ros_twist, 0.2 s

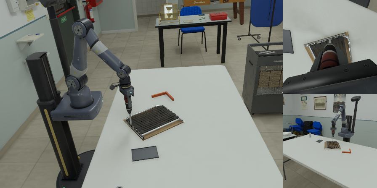R 396 -88 183, 0 0 -100, -58 82 0, 37. Base. Camera 680 -1421 986, -13 87 -48, 99 9 -10

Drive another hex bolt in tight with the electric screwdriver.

twist: {linear: {x: 0.000, y: 0.000, z: 0.000}, angular: {x: 0.00, y: 0.00, z: 0.00}}
gripper: {position: 0.000}
cmd_vel: {linear: {x: 0.000, y: 0.000}, angular: {z: 0.00}}
